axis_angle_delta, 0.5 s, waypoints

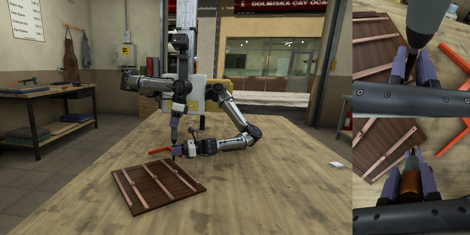R 547 15 970, 3 -20 -98, -99 -16 0, 30. L 546 17 835, 16 -98 -14, -99 -17 0, 19. Base. Camera 1449 161 1235, -96 -14 -25, -15 99 2

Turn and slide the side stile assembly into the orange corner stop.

right position: 0.0 0.0 0.0; rotation: -0.40 -0.88 0.26 0.2; gripper: 0.0
left position: 0.0 0.1 0.1; rotation: 0.00 0.00 -1.00 4.7
base: 0.0 0.0 0.0
